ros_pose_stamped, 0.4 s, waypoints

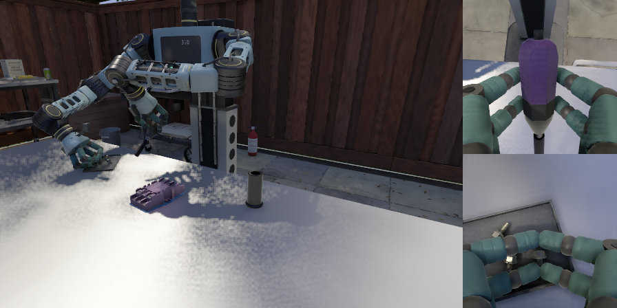R 468 -97 11, -28 60 -75, 91 42 0, 0, tips 19 -7 108, 19 6 108, -19 7 107, -19 -7 107. L 331 58 147, -57 -4 -82, -6 100 0, 27, tips 18 20 130, 19 -23 131, -19 -23 131, -19 21 130. Base. Camera 998 734 375, -82 -47 -34, -50 87 1
right_pose: {position: {x: 0.4675, y: -0.0970, z: 0.0114}, orientation: {x: -0.503, y: -0.788, z: -0.192, w: 0.299}}
right_gripper: {position: 0.0000}
right_thumb: {thumb_x: 0.0186, thumb_y: -0.0066, thumb_z: 0.1085}
right_index: {index_x: 0.0186, index_y: 0.0060, index_z: 0.1081}
right_middle: {middle_x: -0.0186, middle_y: 0.0070, middle_z: 0.1074}
right_ring: {ring_x: -0.0186, ring_y: -0.0068, ring_z: 0.1073}
left_pose: {position: {x: 0.3308, y: 0.0583, z: 0.1472}, orientation: {x: 0.030, y: -0.953, z: 0.011, w: 0.300}}
left_gripper: {position: 0.0271}
left_thumb: {thumb_x: 0.0184, thumb_y: 0.0203, thumb_z: 0.1305}
left_index: {index_x: 0.0186, index_y: -0.0230, index_z: 0.1307}
left_middle: {middle_x: -0.0186, middle_y: -0.0225, middle_z: 0.1307}
left_ring: {ring_x: -0.0186, ring_y: 0.0205, ring_z: 0.1304}
base: {forward: 0.0000, left: 0.0000, turn_left: 0.000}

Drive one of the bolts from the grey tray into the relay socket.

right_pose: {position: {x: 0.4669, y: -0.0969, z: 0.0095}, orientation: {x: -0.503, y: -0.787, z: -0.193, w: 0.301}}
right_thumb: {thumb_x: 0.0186, thumb_y: -0.0053, thumb_z: 0.1076}
right_index: {index_x: 0.0186, index_y: 0.0037, index_z: 0.1067}
right_middle: {middle_x: -0.0186, middle_y: 0.0043, middle_z: 0.1067}
right_ring: {ring_x: -0.0186, ring_y: -0.0050, ring_z: 0.1067}
left_pose: {position: {x: 0.3396, y: 0.0724, z: 0.1144}, orientation: {x: -0.267, y: -0.940, z: -0.058, w: 0.205}}
left_gripper: {position: 0.0122}
left_thumb: {thumb_x: 0.0187, thumb_y: -0.0032, thumb_z: 0.1210}
left_index: {index_x: 0.0196, index_y: 0.0147, index_z: 0.1116}
left_middle: {middle_x: -0.0186, middle_y: 0.0173, middle_z: 0.1059}
left_ring: {ring_x: -0.0176, ring_y: -0.0185, ring_z: 0.1064}
base: {forward: 0.0001, left: 0.0001, turn_left: 0.000}
